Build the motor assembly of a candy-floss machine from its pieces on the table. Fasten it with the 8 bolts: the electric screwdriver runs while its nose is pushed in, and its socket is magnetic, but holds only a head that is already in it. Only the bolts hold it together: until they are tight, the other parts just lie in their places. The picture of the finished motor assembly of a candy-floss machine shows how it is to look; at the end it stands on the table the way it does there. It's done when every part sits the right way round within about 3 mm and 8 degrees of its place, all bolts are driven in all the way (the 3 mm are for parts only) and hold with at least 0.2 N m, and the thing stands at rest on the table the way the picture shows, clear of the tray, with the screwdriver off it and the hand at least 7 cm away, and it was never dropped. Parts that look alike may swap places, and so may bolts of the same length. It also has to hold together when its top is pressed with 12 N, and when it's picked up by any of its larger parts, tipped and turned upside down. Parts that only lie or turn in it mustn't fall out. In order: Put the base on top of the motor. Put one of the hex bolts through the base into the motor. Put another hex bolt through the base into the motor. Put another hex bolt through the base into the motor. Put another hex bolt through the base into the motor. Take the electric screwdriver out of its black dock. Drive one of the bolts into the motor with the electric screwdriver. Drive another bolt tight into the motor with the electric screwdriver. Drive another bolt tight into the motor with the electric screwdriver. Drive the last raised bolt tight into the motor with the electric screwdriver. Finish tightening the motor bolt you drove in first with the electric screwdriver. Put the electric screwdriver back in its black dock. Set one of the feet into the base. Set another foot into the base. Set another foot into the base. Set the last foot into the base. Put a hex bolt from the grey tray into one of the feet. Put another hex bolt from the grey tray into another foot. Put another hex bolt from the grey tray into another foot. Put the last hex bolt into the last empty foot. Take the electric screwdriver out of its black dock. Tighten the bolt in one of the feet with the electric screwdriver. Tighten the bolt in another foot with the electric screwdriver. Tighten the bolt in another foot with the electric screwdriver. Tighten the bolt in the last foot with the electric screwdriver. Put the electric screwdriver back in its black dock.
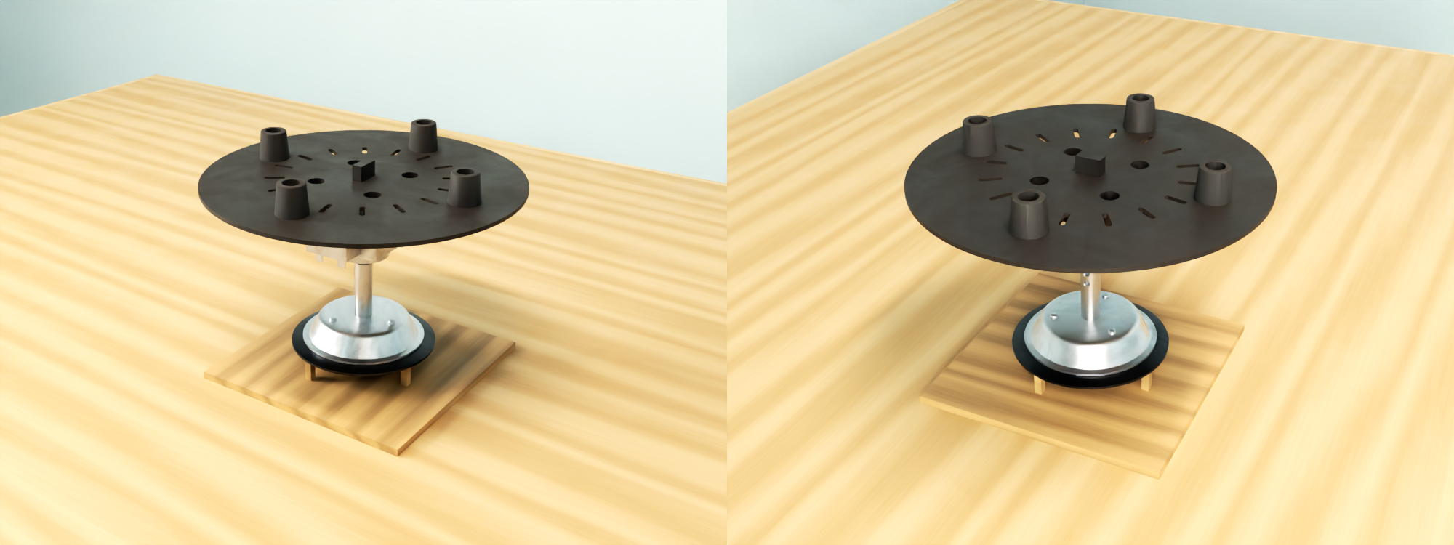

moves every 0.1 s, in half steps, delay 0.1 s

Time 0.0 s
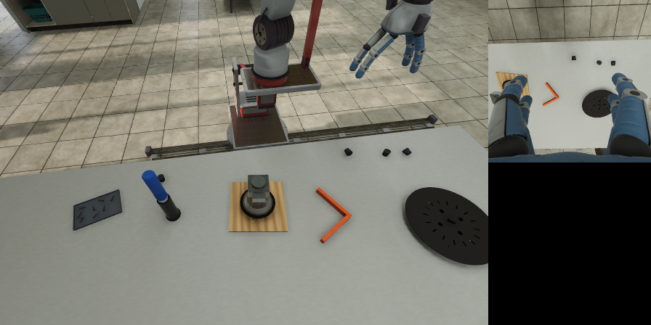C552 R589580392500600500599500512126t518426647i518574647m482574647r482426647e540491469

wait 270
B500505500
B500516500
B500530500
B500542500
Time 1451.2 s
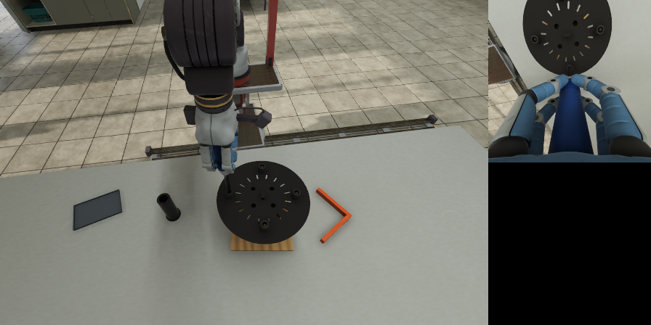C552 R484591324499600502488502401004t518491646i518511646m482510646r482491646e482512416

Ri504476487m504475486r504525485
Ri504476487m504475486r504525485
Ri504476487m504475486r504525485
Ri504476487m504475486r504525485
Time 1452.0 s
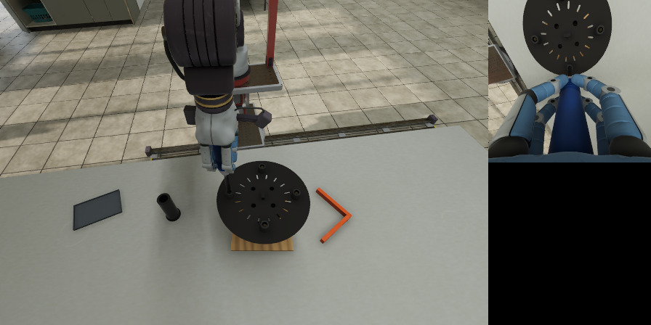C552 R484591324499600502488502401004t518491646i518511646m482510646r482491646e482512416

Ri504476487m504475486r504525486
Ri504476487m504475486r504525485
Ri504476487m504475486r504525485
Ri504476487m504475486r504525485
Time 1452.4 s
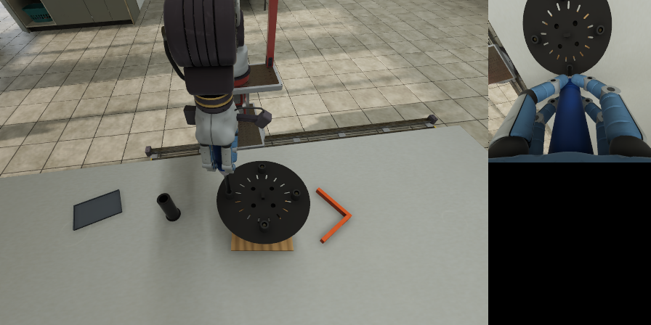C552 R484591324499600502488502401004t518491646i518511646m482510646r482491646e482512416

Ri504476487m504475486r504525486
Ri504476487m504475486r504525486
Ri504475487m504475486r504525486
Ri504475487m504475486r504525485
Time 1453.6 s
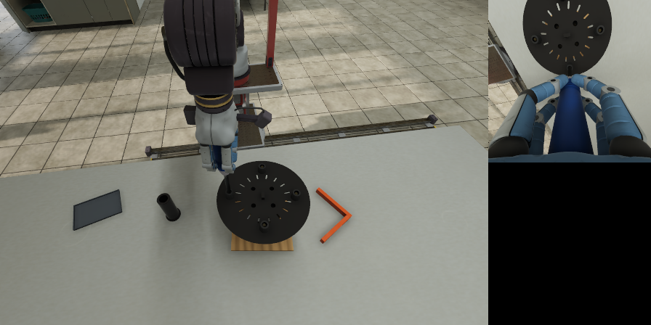C552 R484591324499600502488502401004t518491646i518511646m482510646r482491646e482512416

Ri504475487m504475486r504525486
Ri504475487m504475486r504525486
Ri504476487m504475486r504525486
Ri504476487m504475486r504525486
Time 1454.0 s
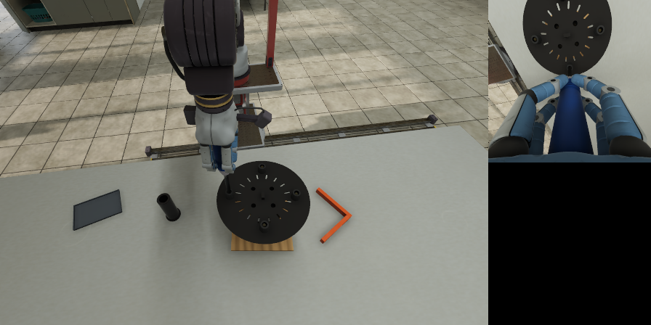C552 R484591324499600502488502401004t518491646i518511646m482510646r482491646e482512416

Ri504476487m504475486r504525486
Ri504475487m504475486r504525486
Ri504475487m504475486r504525486
Ri504475487m504475486r504525486
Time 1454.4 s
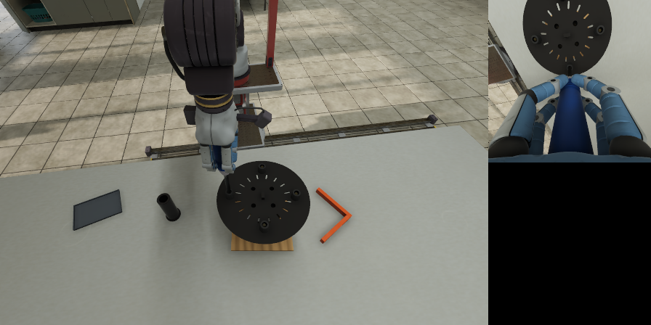C552 R484591324499600502488502401004t518491646i518511646m482510646r482491646e482512416

Rt498517491i504476487m504475486r504525486
Ri504476487m504475486r504525486
Ri504475487m504475486r504525486
Ri504475487m504475486r504525485
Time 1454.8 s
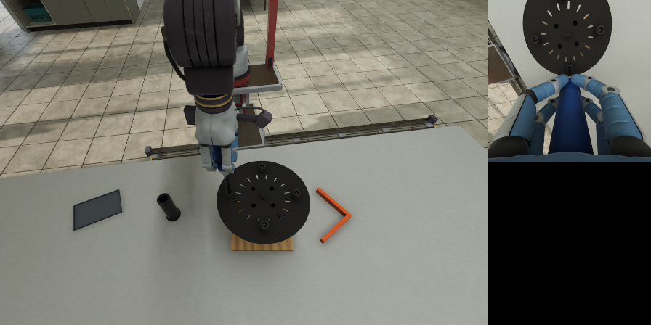C552 R484591324499600502488502401004t518491646i518511646m482510646r482491646e482512416

Ri504475487m504475486r504525485
Ri504475487m504475486r504525486
Ri504475487m504475486r504525486
Ri504475487m504475486r504525486
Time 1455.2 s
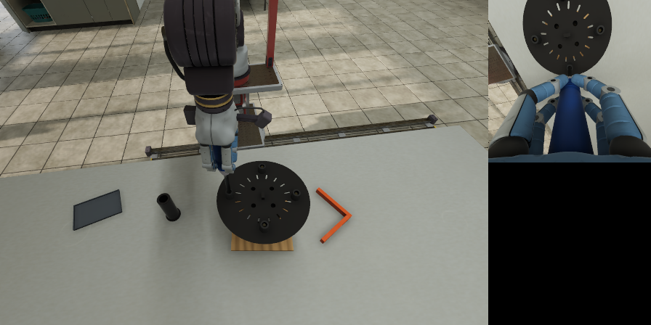C552 R484591324499600502488502401004t518491646i518511646m482510646r482491646e482512416

Ri504475487m504475486r504525486
Ri504475487m504475486r504525486
Ri504475487m504476486r504525486
Ri504475487m504476486r504525486
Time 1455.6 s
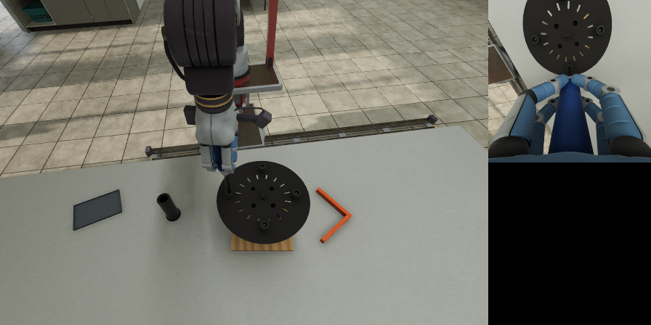C552 R484591324499600502488502401004t518491646i518511646m482510646r482491646e482512416

Ri504475487m504475486r504525486
Ri504475487m504475487r504525486
Ri504475487m504475487r504525486
Ri504475487m504476486r504525486
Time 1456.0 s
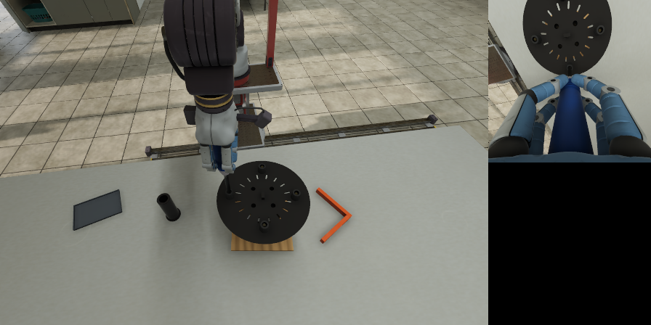C552 R484591324499600502488502401004t518491646i518511646m482510646r482491646e482512416

Ri504475487m504475486r504525486
Ri504475487m504475486r504525486
Ri504475487m504475486r504525486
Ri504475487m504475486r504525486
Ri504475487m504475486r504525486
Ri504475487m504475486r504525486
Ri504475487m504475486r504525486
Ri504475487m504475486r504525486
Ri504475487m504475486r504525486
Ri504475487m504475486r504525486
Ri504475487m504475486r504525486
Ri504475487m504475486r504525486
Ri504475487m504475486r504525486
Ri504475487m504475486r504525486
Ri504475487m504475486r504525486
Ri504475487m504475486r504525486
Ri504475487m504475486r504525486
Ri504475487m504475486r504525486
Ri504475487m504475486r504525486
Ri504475487m504475486r504525486
Ri504475487m504475486r504525486
Ri504475487m504475486r504525486
Ri504475487m504475486r504525486
Ri504475487m504475486r504525486
Ri504475487m504475486r504525486
Ri504475487m504475486r504525486
Ri504475487m504475486r504525486
Ri504475487m504475486r504525486
Ri504475487m504475486r504525486
Ri504475487m504475486r504525486
Ri504475487m504475486r504525486
Ri504475487m504475486r504525486
Ri504475487m504475486r504525486
Ri504475487m504475486r504525486
Ri504475487m504475486r504525486
Ri504475487m504475486r504525486
Ri504475487m504475486r504525486
Ri504475487m504475486r504525486
Ri504475487m504475486r504525486
Ri504475487m504475486r504525486
Ri504475487m504475486r504525486
Ri504475487m504475486r504525486
Ri504475487m504475486r504525486
Ri504475487m504475486r504525486
Ri504475487m504475486r504525486
Ri504475487m504475486r504525486
Ri504475487m504475486r504525486
Ri504475487m504475486r504525486
Ri504475487m504475486r504525486
Ri504475487m504475486r504525486
Ri504475487m504475486r504525486
Ri504475487m504475486r504525486
Ri504475487m504475486r504525486
Ri504475487m504475486r504525486
Ri504475487m504475486r504525486
Ri504475487m504475486r504525486
Ri504475487m504475486r504525486
Ri504475487m504475486r504525486
Ri504475487m504475486r504525486
R501500498i504475487m504475486r504525486
R500498496502500501500i504475487m504475486r504525486
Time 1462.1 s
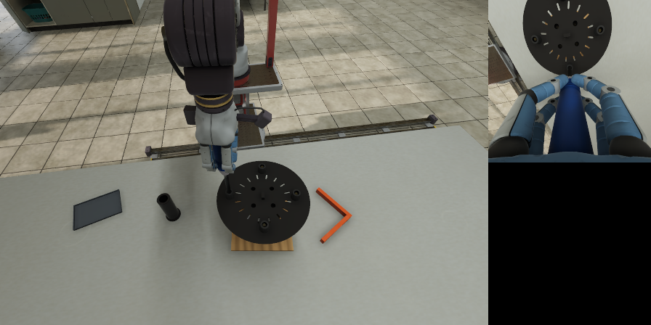C552 R484591324499600502488502401004t518491646i518511646m482510646r482491646e482512416

R501498494i504475487m504475486r504525486
R502498492503500499500i504475487m504475486r504525486
Ri504475487m504475486r504525486
R502498497i504475487m504475486r504525486
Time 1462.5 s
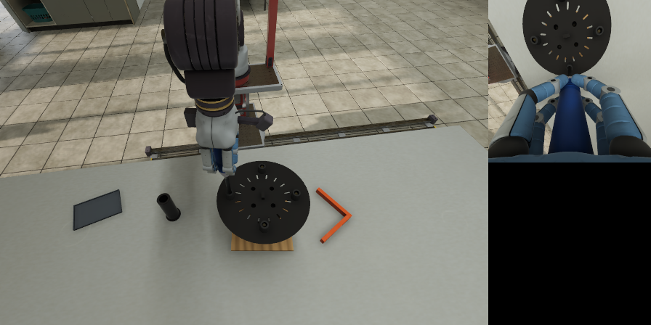C552 R484591323499600504488504401004t518491646i518511646m482510646r482491646e482514414

Ri504475487m504475486r504525486
R500500500i504475487m504475486r504525486
Ri504475487m504475486r504525486
Ri504475487m504475486r504525486
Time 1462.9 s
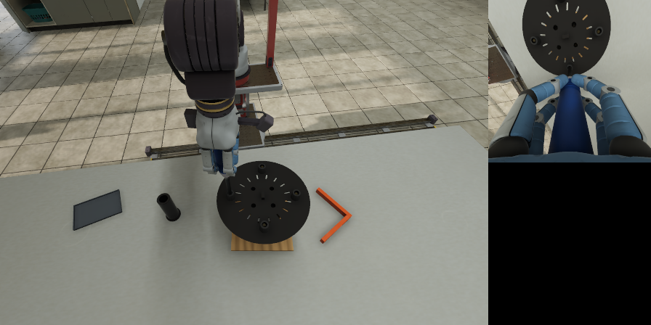C552 R484592323499600504488503401004t518491646i518511646m482510646r482491646e482514414

Ri504475487m504475486r504525486
Ri504475487m504475486r504525486
Ri504475487m504475486r504525486
Ri504475487m504475486r504525486
Ri504475487m504475486r504525486
Ri504475487m504475486r504525486
Ri504475487m504475486r504525486
Ri504475487m504475486r504525486
Ri504475487m504475486r504525486
Ri504475487m504475486r504525486
Ri504475487m504475486r504525486
Ri504475487m504475486r504525486
Ri504475487m504475486r504525486
Ri504475487m504475486r504525486
Ri504475487m504475486r504525486
Ri504475487m504475486r504525486
Ri504475487m504475486r504525486
Ri504475487m504475486r504525486
Ri504475487m504475486r504525486
Ri504475487m504475486r504525486
Ri504475487m504475486r504525486
Ri504475487m504475486r504525486
Ri504475487m504475486r504525486
Ri504475487m504475486r504525486
Ri504475487m504475486r504525486
Ri504475487m504475486r504525486
Ri504475487m504475486r504525486
Ri504475487m504475486r504525486
Ri504475487m504475486r504525486
Ri504475487m504475486r504525486
Ri504475487m504475486r504525486
Ri504475487m504475486r504525486
Ri504475487m504475486r504525486
Ri504475487m504475486r504525486
Ri504475487m504475486r504525486
Ri504475487m504475486r504525486
Ri504475487m504475486r504525486
Ri504475487m504475486r504525486
Ri504475487m504475486r504525486
Ri504475487m504475486r504525486
Ri504475487m504475486r504525486
Ri504475487m504475486r504525486
Ri504475487m504475486r504525486
Ri504475487m504475486r504525486
Ri504475487m504475486r504525486
Ri504475487m504475486r504525486
Ri504475487m504475486r504525486
Ri504475487m504475486r504525486
Ri504475487m504475486r504525486
Ri504475487m504475486r504525486
Ri504475487m504475486r504525486
Ri504475487m504475486r504525486
Ri504475487m504475486r504525486
Ri504475487m504475486r504525486
R500502500i504475487m504475486r504525486
R500508500i504475487m504475486r504525486
R500512500i504475487m504475486r504525486
R500514500i504475487m504475486r504525486
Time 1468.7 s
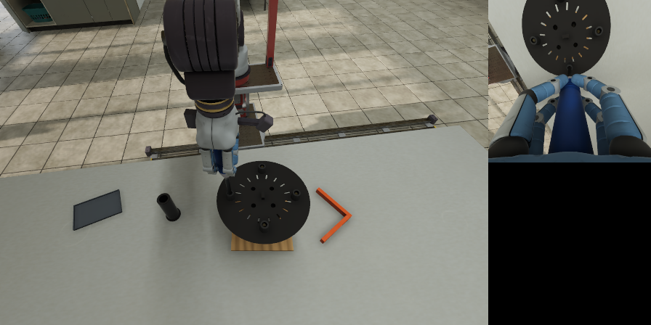C552 R484592323499600503488503401004t518491646i518511646m482510646r482491646e482514414

Ri504475487m504475486r504525486
Ri504475487m504475486r504525486
R500510500i504475487m504475486r504525486
Ri504475487m504475486r504525486
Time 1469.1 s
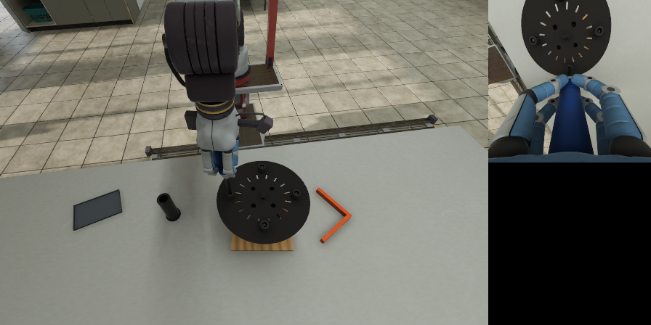C552 R484593323499600503488503401004t518491646i518510646m482510646r482491646e482514414

R500512500i504475487m504476486r504525486
Ri504475487m504476486r504525486
Ri504475487m504476486r504525486
Ri504475487m504476487r504525486
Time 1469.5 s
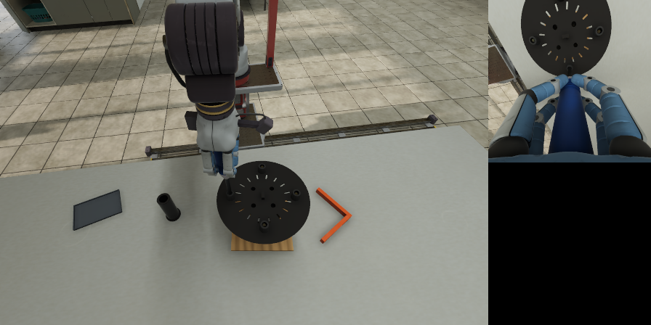C552 R485593323499600503488503401004t518491646i518510646m482510645r482491646e482514414

R500512500i504475487m504476487r504525486
Ri504475487m504476487r504525486
R500512500502500501500i504475487m504476487r504525486
Ri504475487m504476487r504525486
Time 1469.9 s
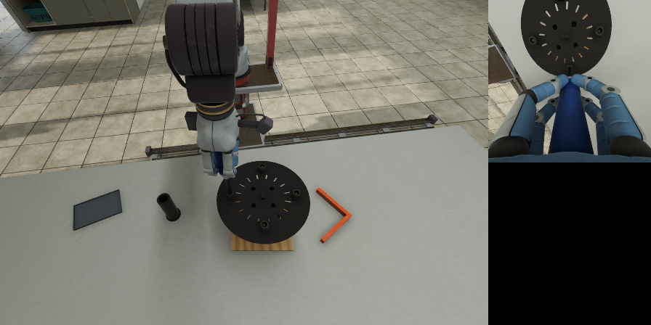C552 R485593323499600503488503401004t518491646i518510646m482510645r482491646e483514414

Ri504475487m504476487r504525486
Ri504475487m504476487r504525486
Ri504475487m504476487r504525486
Ri504475487m504476487r504525486
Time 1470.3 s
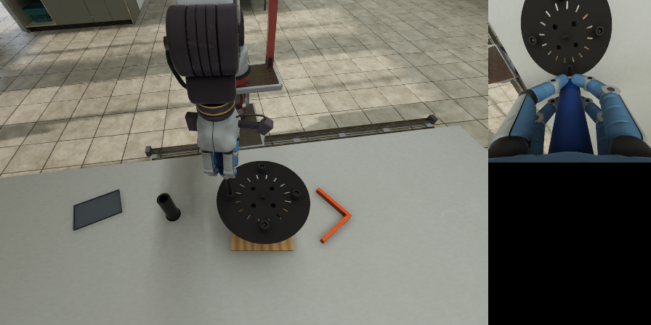C552 R485593323499600504488503401004t518491646i518510646m482510645r482491646e483514413

R499512502i504475487m504476487r504525486
Ri504475487m504476487r504525486
Ri504475487m504476487r504525486
Ri504475487m504476487r504525486
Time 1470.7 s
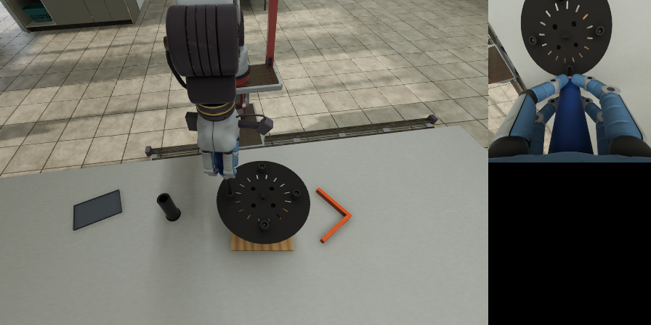C552 R485593323499600503488503401004t518491646i518511646m482510645r482491646e483514414

Ri504475487m504476487r504525486
R500512500i504475487m504476487r504525486
Ri504475487m504476487r504525486
Ri504475487m504476487r504525486
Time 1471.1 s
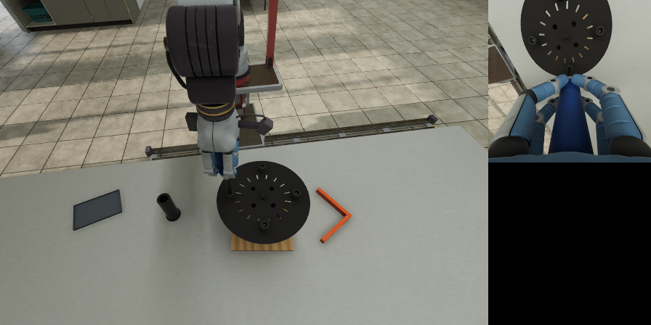C552 R485593323499600503488503401004t518491646i518510646m482510645r482491646e483514414

Ri504475487m504476487r504525486
Ri504475487m504476487r504525486
R499512502t497516492i504475487m504476487r504525486
Ri504475487m504476487r504525486
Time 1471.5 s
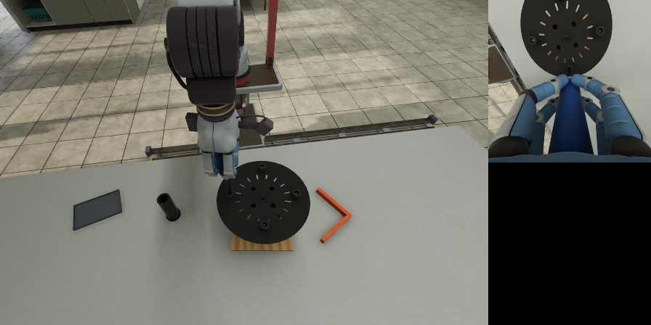C552 R485594323499600504488503401004t518491646i518511646m482510645r482491646e483514414

Ri504475487m504476487r504525486
Ri504475487m504476487r504525486
Ri504475487m504476487r504525486
Ri504475487m504476487r504525486
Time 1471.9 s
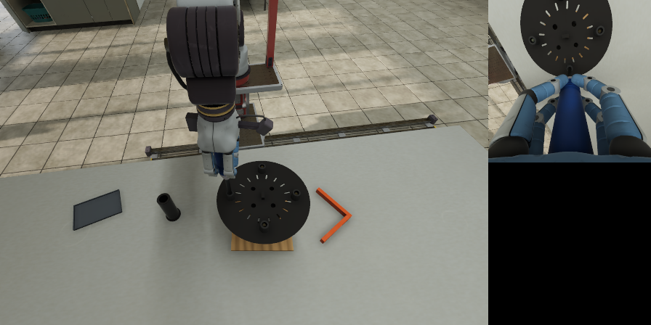C552 R485594323499600503488503401004t518491646i518511646m482510646r482491646e483514414

Ri504475487m504476487r504525486
Ri504475487m504476487r504525486
Ri504475487m504476487r504525486
Ri504475487m504476487r504525486
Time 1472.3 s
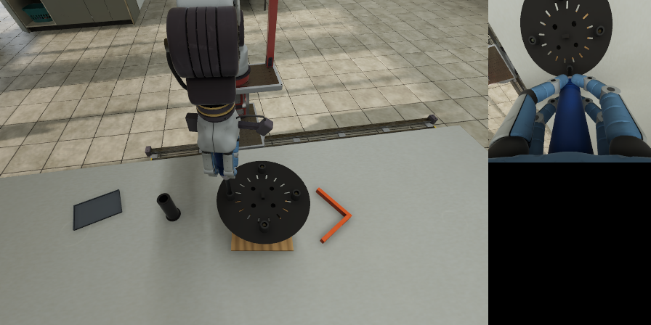C552 R485594323499600503488503401004t518491646i518511646m482510646r482491646e483514414

Ri504475487m504476487r504525486
Ri504475487m504476487r504525486
R500510500i504475487m504476487r504525486
Ri504475487m504476487r504525486
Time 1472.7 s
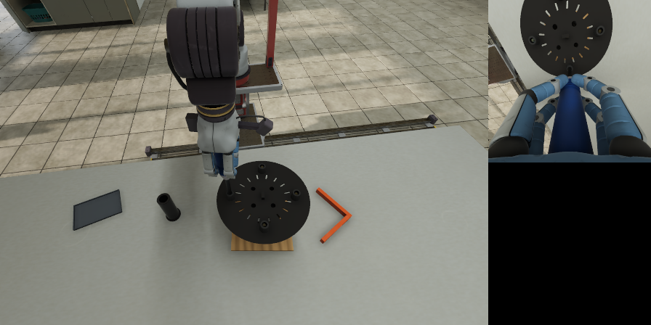C552 R485594323499600503488503401004t518491646i518511646m482510646r482491646e483514414

R500512500i504475487m504476487r504525486
Ri504475487m504476487r504525486
Ri504475487m504476487r504525486
Ri504475487m504476487r504525486
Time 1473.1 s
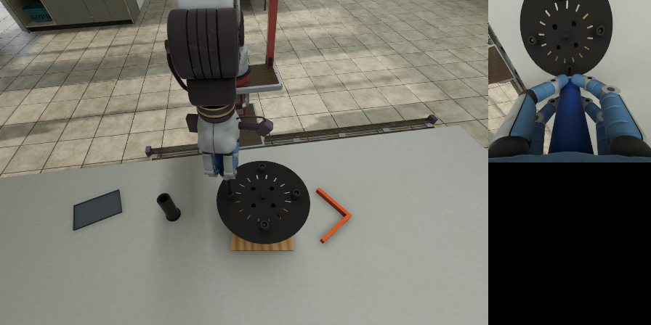C552 R485594323499600504488503401004t518491646i518510646m482510646r482491646e483514413

R499512502i504475487m504476487r504525486
Ri504475487m504476487r504525486
Ri504475487m504476487r504525486
Ri504476487m504475486r504524486
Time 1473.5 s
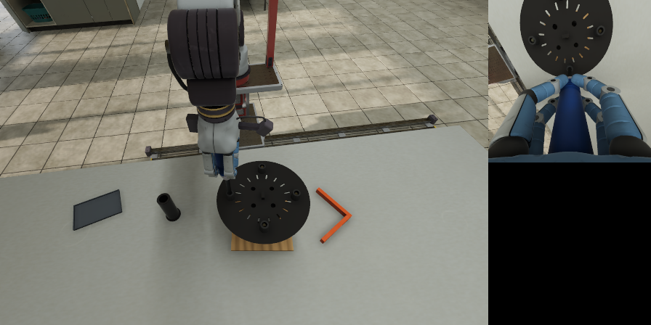C552 R485594323499600503489503401004t518491646i518510646m482510646r482492645e483514414

Ri504475487m504475486r504524486
Ri504475487m504475486r504524486
Ri504475487m504475486r504524486
Ri504475487m504475486r504524486
Ri504475487m504475486r504524486
Ri504475487m504475486r504524486
Ri504475487m504475486r504524486
Ri504475487m504475486r504524486
Ri504475487m504475486r504524486
Ri504475487m504475486r504524486
Ri504475487m504475486r504524486
Ri504475487m504475486r504524486
Ri504475487m504475486r504524486
Ri504475487m504475486r504524486
Ri504475486m504475486r504524486
Ri504475486m504475486r504524486
Ri504475486m504475486r504524486
Ri504475487m504475486r504524486
Ri504475487m504475486r504524486
Ri504475486m504475486r504524486
Ri504475486m504475486r504524486
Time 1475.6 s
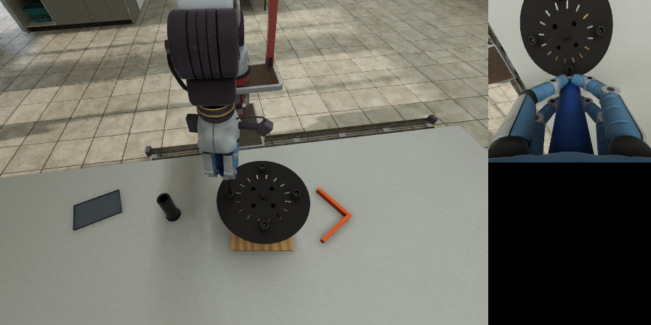C552 R485594323499600503488503401004t518491646i518510646m482510646r482491646e483514414

Ri504475486m504475486r504524486
Ri504475486m504475486r504524486
Ri504475486m504475486r504524486
Ri504475486m504475486r504524486
Ri504475486m504475486r504524486
Ri504475486m504475486r504524486
Ri504475486m504475486r504524486
Ri504475486m504475486r504524486
Ri504475486m504475486r504524486
Ri504475486m504475486r504524486
Ri504475486m504475486r504524486
Rt498517491i504475486m504475486r504524486
Ri504475486m504475486r504524486
Ri504475486m504475486r504524486
Ri504475486m504475486r504524486
Ri504475486m504475486r504524486
Ri504475486m504475486r504524486
Ri504475486m504475486r504524486
Ri504475486m504475486r504524486
Ri504475486m504475486r504524486
Ri504475486m504475486r504524486
Ri504475486m504475486r504524486
Ri504475486m504475486r504524486
Ri504475486m504475486r504524486
Ri504475486m504475486r504524486
Ri504475486m504475486r504524486
Ri504475486m504475486r504524486
Ri504475486m504475486r504524486
Ri504475486m504475486r504524486
Ri504475486m504475486r504524486
Ri504475486m504475486r504524486
Ri504475486m504475486r504524486
Ri504475486m504475486r504524486
Ri504475486m504475486r504524486
Ri504475486m504475486r504524486
Ri504475486m504475486r504524486
Ri504475486m504475486r504524486
Ri504475486m504475486r504524486
Ri504475486m504475486r504524486
Ri504475486m504475486r504524486
Ri504475486m504475486r504524486
Ri504475486m504475486r504524486
Ri504475486m504475486r504524486
Ri504475486m504475486r504524486
Ri504475486m504475486r504524486
Ri504475486m504475486r504524486
Ri504475486m504475486r504524486
Ri504475486m504475486r504524486
Ri504475486m504475486r504524486
Ri504475486m504475486r504524486
Ri504475486m504475486r504524486
Ri504475486m504475486r504524486
Ri504475486m504475486r504524486
Ri504475486m504475486r504524486
Ri504475486m504475486r504524486
Ri504475486m504475486r504524486
Ri504475486m504475486r504524486
Ri504475486m504475486r504524486
Ri504475486m504475486r504524486
Ri504475486m504475486r504524486
Ri504475486m504475486r504524486
Ri504475486m504475486r504524486
Ri504475486m504475486r504524486
Ri504475486m504475486r504524486
Ri504475486m504475486r504524486
Ri504475486m504475486r504524486
Ri504475486m504475486r504524486
Ri504475486m504475486r504524486
Ri504475486m504475486r504524486
Ri504475486m504475486r504524486
Ri504475486m504475486r504524486
Ri504475486m504475486r504524486
Ri504475486m504475486r504524486
R500500500i504475486m504475486r504524486
R499482502i504475486m504475486r504524486
R500470504500496500500i504475486m504475486r504524486
R503462506500492500500t498516492i504475486m504475486r504524486
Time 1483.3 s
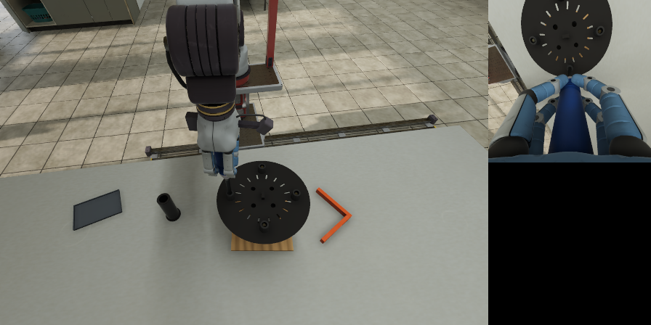C552 R485592323499600504488504401004t518491646i518511646m482510646r482491646e483513414

R515464522499486502500i504475486m504475486r504524486
R532472541497476501500i504475486m504475486r504524486
R549474560497472501500i504475486m504475486r504524486
R560482566497472501500i504475486m504475486r504524486
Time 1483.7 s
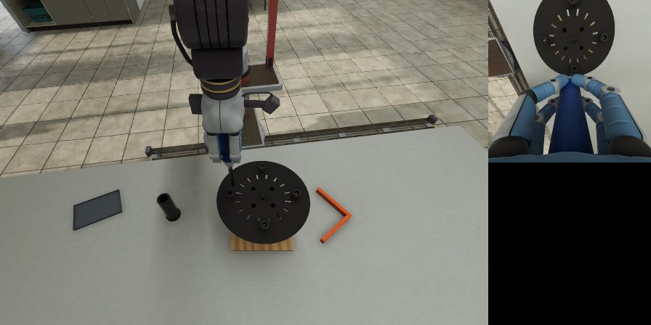C552 R489585329498600502502502400004t518491646i518511646m482510646r482491646e485506423

R556488564498474499500i504475486m504475486r504524486
R549494552498476499500i504475486m504475486r504524486
R536502538500484500500i504475486m504475486r504524486
R523506524500492500500i504475486m504475486r504524486
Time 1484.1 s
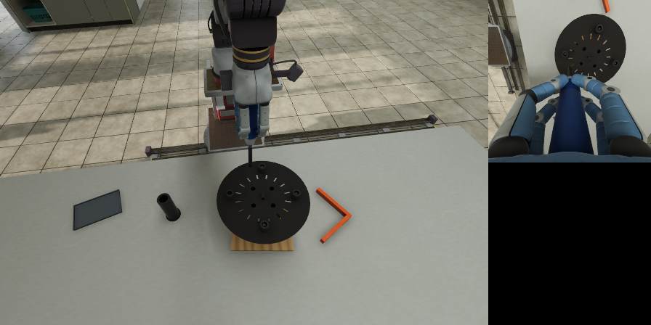C552 R501584342498600499521500402004t518491646i518511646m482510646r482491646e489499434

R512508511i504475486m504475486r504524486
Ri504475486m504475486r504524486
Ri504475486m504475486r504524486
Ri504475486m504475486r504524486
